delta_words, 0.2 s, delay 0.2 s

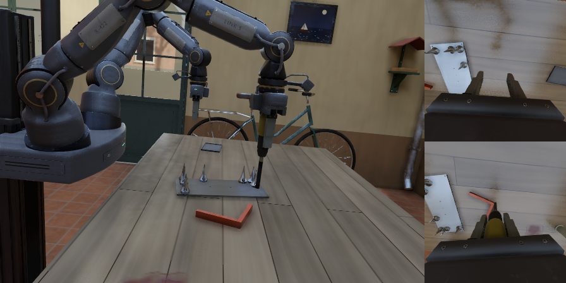R 147 167 764, 1 100 0, 15 0 -99, 35. L -49 195 1233, 0 100 0, 1 0 100, 50. Base. Camera 415, 2 23 97, 100 -9 0

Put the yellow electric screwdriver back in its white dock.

R left 36 up 5 near 89 tipaway 0 close 34 L right 0 tipaway 0 B500500500
